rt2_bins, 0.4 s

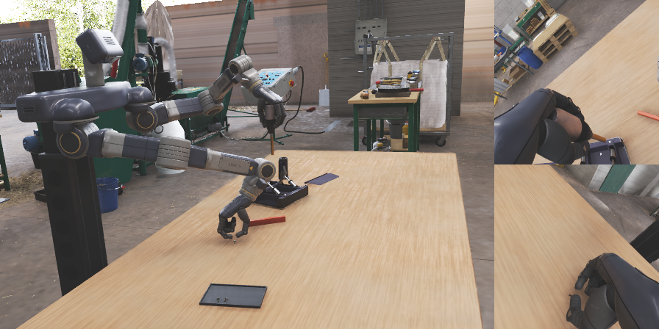R 518 -120 13, 8 -18 -98, -91 -41 0, 2, tips 17 35 106, 19 59 108, 7 44 74, -10 40 66, -22 39 60. L 588 207 321, -1 1 -100, -99 17 1, 27, tips 15 -24 124, 24 -66 125, 6 -66 126, -10 -43 56, -22 -42 51. Base. Camera 914 -1442 580, -24 94 -23, 97 23 -6

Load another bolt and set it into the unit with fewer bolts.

0 129 125 116 128 128 129 250 128 128 128 128 128 128 128 128 128 128 128 128 128 128 128 128 128 128 128 128 128 223 128 128 128 128 128 128 128 128 128 128 128 128 128 128 128 128 128 128
